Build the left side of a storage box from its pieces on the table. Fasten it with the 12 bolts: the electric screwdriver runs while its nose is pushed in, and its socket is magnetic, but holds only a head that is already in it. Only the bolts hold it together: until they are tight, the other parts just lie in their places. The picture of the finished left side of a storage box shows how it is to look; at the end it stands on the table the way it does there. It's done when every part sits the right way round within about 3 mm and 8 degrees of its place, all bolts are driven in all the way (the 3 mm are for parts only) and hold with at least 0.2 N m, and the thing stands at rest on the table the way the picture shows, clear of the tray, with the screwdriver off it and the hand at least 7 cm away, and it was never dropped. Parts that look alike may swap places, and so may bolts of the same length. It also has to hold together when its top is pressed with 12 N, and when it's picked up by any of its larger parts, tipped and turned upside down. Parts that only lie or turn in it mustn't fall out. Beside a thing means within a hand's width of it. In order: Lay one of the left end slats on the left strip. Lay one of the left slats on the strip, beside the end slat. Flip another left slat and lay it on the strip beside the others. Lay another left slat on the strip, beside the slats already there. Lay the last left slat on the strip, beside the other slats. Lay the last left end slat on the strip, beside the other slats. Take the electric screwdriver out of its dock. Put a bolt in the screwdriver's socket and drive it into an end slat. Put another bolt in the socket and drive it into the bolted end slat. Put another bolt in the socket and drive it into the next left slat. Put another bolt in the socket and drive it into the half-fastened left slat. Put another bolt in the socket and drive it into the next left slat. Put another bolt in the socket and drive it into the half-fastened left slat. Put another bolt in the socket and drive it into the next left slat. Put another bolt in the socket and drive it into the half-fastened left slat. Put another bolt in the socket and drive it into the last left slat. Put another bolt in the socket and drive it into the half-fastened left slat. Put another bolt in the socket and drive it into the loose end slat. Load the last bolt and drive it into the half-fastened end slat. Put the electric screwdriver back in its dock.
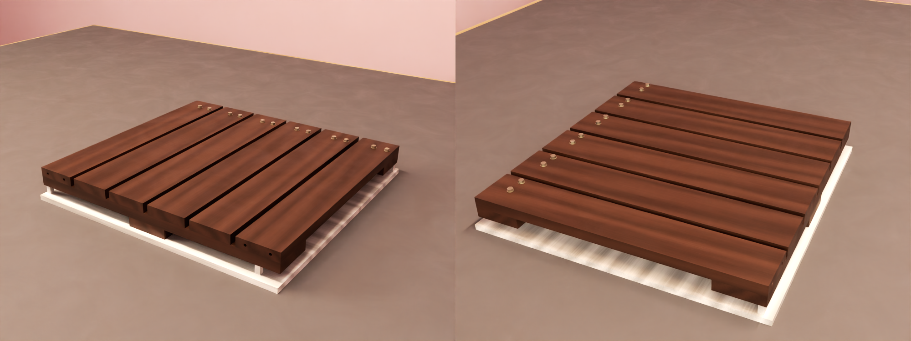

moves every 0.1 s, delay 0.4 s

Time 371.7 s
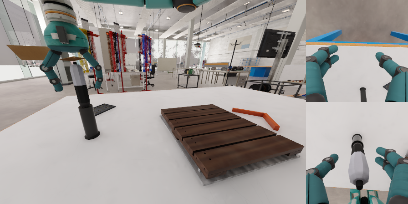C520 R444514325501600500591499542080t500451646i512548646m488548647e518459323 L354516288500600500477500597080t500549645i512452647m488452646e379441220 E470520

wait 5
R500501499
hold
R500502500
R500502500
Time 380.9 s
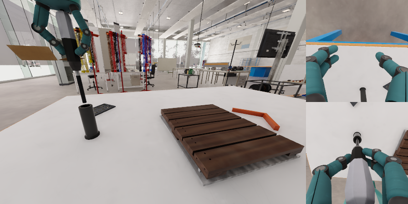C520 R444489326501600500591499542019t500482643i512519645m488518645e517446319 L354516288500600500477500597080t500549645i512452647m488452646e379441220 E470520

hold
hold
hold
Ri500479491
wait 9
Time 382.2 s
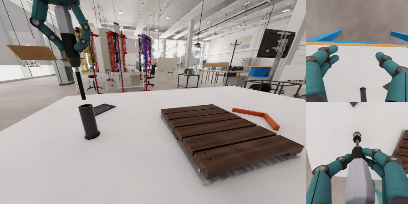C520 R444487326501600500591499542019t500482643i512519645m488518645e516445319 L354516288500600500477500597080t500549645i512452647m488452646e379441220 E470520

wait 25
B501501496
B504505485
B508510468
B512514453
R499500501 B516518441
B518520434
B518520432
B517519435
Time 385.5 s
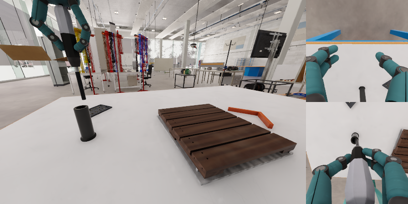C520 R445487327501600500591499541019t500482643i512519645m488518645e517445319 L355516291500600500479500598080t500549645i512452647m488452646e378441222 E470520

B516517440
B513514451
Ri500478491 B509510466
B504506483
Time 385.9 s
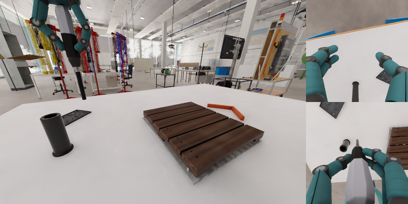C520 R448487327501600500592499540019t500482643i512519645m488518645e520445320 L358516292500600500479500598080t500549645i512452647m488452646e381441223 E470520

hold
hold
hold
Rm500480493
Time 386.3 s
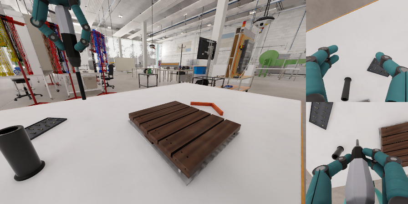C520 R444490327501600500591499542019t500482643i512519645m488518645e517447320 L355519290500600500477500597080t500549645i512452647m488452646e379443221 E470520

hold
hold
hold
hold
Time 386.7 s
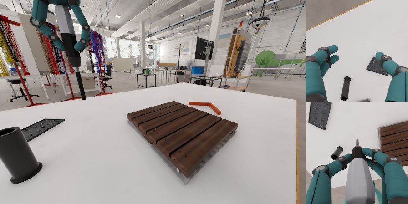C520 R444489326501600500590499543019t500482643i512519645m488518645e516447320 L355518288500600500476500597080t500549645i512452647m488452646e379443220 E470520

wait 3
E501500
E515500
Rm500480492 E542500
E576500
E607500
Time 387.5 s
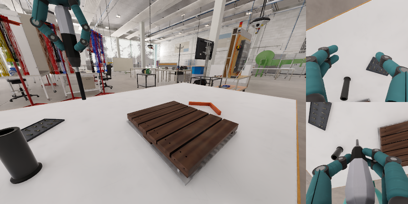C520 R444489326501600500590499543019t500482643i512519645m488518646e516447320 L354518288500600500476500597080t500549645i512452647m488452646e379443219 E470520

E626500
E630500
E618500
E592500
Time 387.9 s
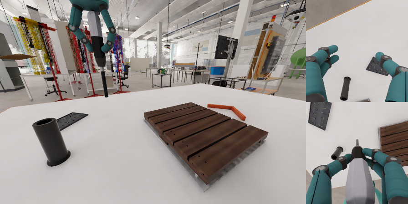C520 R462487332501600500596499529019t500482643i512519645m488518646e532445316 L368516308500600500491500600080t500549645i512452647m488452646e382441236 E482520

E556500
hold
hold
hold
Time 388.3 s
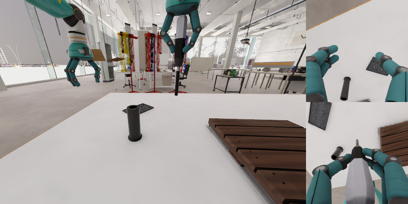C519 R519487338501600500597499477019t500482643i512519645m488518646e572445288 L426516364500600500542500591080t500549645i512452647m488452646e402441295 E512520

hold
hold
hold
hold
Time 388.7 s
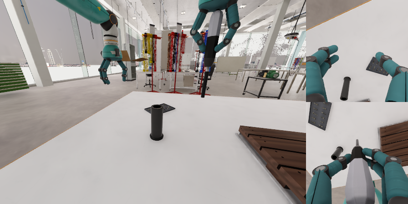C520 R541487330501600500591499458019t500482643i512519645m488518646e582445271 L454516375500600500560500580080t500549645i512452647m488452646e418441312 E520520

hold
Ri500479491 Lt500502501i500498501m500498501
Lt500508502i500492501m500492501
Lt500517502i500484501m500483501
Lt500520500i500482500m500480500
Lt500518498i500482499
Lt500510499m500490499
Lt500504499
hold
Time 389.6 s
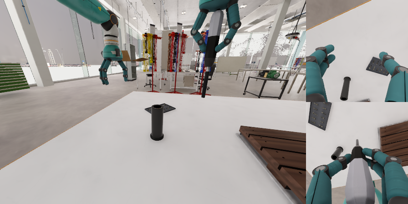C520 R541487330501600500591499458019t500482643i512519645m488518646e583445271 L455516375500600500560500580104t500562647i512441648m488440648e418441312 E520520

Lm500499500
hold
hold
hold
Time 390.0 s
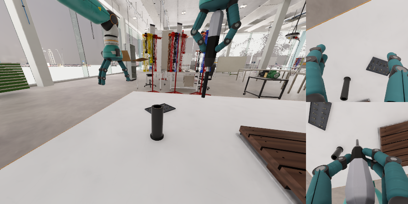C520 R541487330501600500591499458019t500482643i512519645m488518646e583445271 L455516375500600500560500580126t500575646i512426647m488427647e418441312 E520520

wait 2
R501499499 L501500500t500496500i500504500m500504500
R504499496 L505503499500501500500t500493503i500505502m500506502
R509499491 L512507498500503499500t500484504i500511503m500512503
R518499485500499500500 L522512498501505499500t500474505i500520505m500520505
R525499479 L531517498501507499500t500475503i500520504m500519504
R531499473500499500500 L539521498502508499500t500477501i500519502m500518502
R534498470 L543524498502509498500t500487499i500511500m500511500
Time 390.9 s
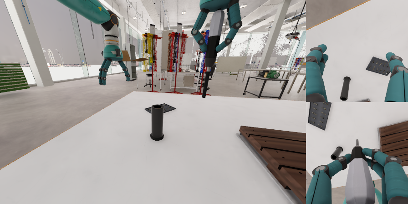C520 R542487330501600500591499458019t500482643i512519645m488518646e584445270 L456517375500600500560500580125t500571646i512429647m488429647e418441312 E520520

R535497469499499500500 L543525497502510498500t500489497i500510498m500510498
R536497469499498500500 L542524497502509498500t500492496i500508497m500508497
R536498470 L539521497502508498500t500489494i500511496m500511496
R536497471500499500500 L533518497501507499500t500485492i500516494m500516494
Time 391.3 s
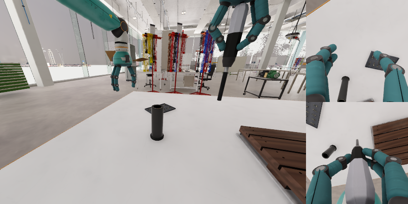C520 R552487321501600500591499459019t500482643i512519645m488518646e596446264 L468524374502600502568498574076t500543651i512451652m488450652e425445315 E520520

R536498470500498500500 L523513498501505499500t500483492i500517494m500518494
R535499468 L513509499501503499500t500487493i500514495m500514495
R535499469499499500500 L506503500t500493495i500508496m500508496
R535498471499498500500e519497460 Lt500497496i500504497m500504497
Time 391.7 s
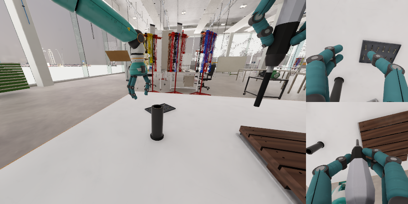C520 R567487308501600500592499460019t500482643i512519645m488518646e611447250 L486534373505600503577494564049t500530647i512464649m488463649e437452318 E520520

R535499471 Lt500500497i500501497
R534499472500499500500m500480491 Lt500501498m500500498
R530501474 Lt500493489i500514480m500514480
R525498478500499500500 Lt500489481i500514481
